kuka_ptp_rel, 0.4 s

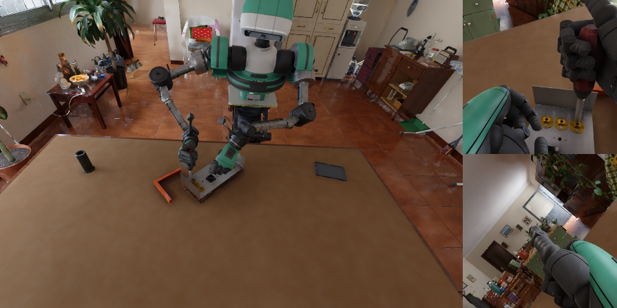R joints 53 68 -76 105 114 42 43, 605 -248 969, 69 72 8, 71 -69 13, 0, tips 65 95 80, 22 34 66, 5 32 57, -11 29 52, -27 34 66. L joints 65 2 -68 73 40 -53 62, 548 -209 866, -13 -49 -86, -97 25 1, 1, tips 18 -35 106, 18 -59 108, 6 -43 74, -10 -41 66, -22 -39 60. Torso joints 234. Base. Camera 1157 -175 1515, -74 5 -68, 1 100 7

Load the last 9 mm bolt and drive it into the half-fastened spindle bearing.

R: PTP_REL {A1 0.08, A2 0.14, A3 0.09, A4 0.19, A5 0.23, A6 -0.11, A7 -0.17}
